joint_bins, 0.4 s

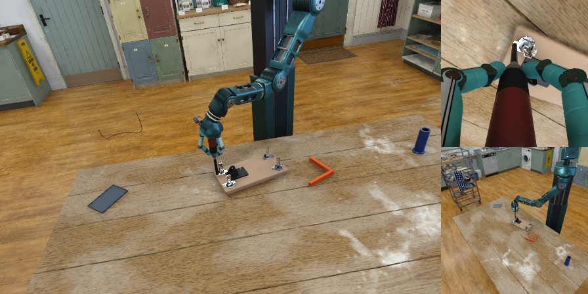R joints 90 34 68 -19 -65 -153, 43 -549 151, -2 -1 -100, 43 90 -2, 24, tips 0 -21 152, 16 9 151, -18 10 152. Torso joints 755. Base. Camera 897 -1123 870, -67 48 -56, 64 76 -11

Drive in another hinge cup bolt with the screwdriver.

128 130 129 128 125 127 16 128 128 128 128 128 128 128 128 128 128 128 128 128
